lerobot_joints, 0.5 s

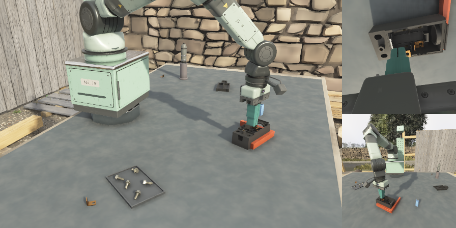R joints 23 64 36 89 -49 44 -122, 541 -30 77, 0 -1 -100, 39 92 -1, 0. Camera 638 -919 476, -36 84 -40, 92 39 -1
{"j1.pos": 22.6, "j2.pos": 63.6, "j3.pos": 35.6, "j4.pos": 88.8, "j5.pos": -49.3, "j6.pos": 44.2, "j7.pos": -122.3, "grip.pos": 0}

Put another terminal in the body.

{"j1.pos": 22.7, "j2.pos": 64.1, "j3.pos": 35.6, "j4.pos": 88.6, "j5.pos": -49.3, "j6.pos": 43.7, "j7.pos": -122.5, "grip.pos": 0}
